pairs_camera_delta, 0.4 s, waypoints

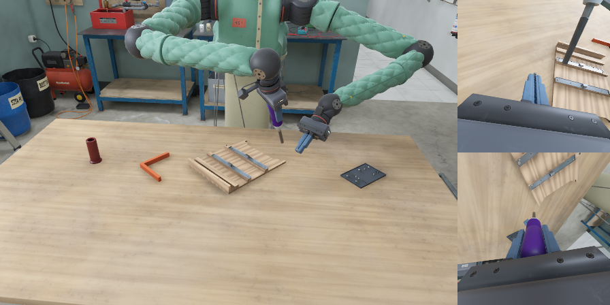R 152 -125 1110, 24 58 78, -44 -65 62, 34. L 257 -12 1237, -59 79 -17, -70 -38 61, 2. Base. Camera 760, 0 -85 -53

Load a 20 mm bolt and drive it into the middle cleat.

R: position x=+27 y=+9 z=-25 rotation rx=-1.0 ry=+4.0 rz=-3.8 grip=-34 | L: position x=+0 y=+0 z=+0 grip=-2 | base forward=+0 left=-1 turn_left=+0.0
